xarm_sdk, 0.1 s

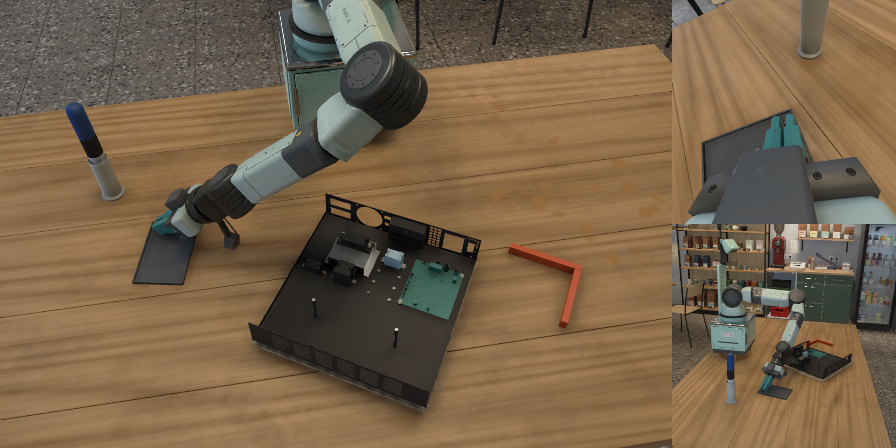R 266 -408 21, -32 -71 -63, -91 41 0, 7. Camera 1050 -164 892, -64 8 -76, 15 99 -2
arm.set_servo_cartesian([266.0, -407.6, 21.5, 179.6, -50.9, -113.8])
arm.set_gripper_position(62)

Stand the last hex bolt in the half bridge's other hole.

arm.set_gripper_position(35)
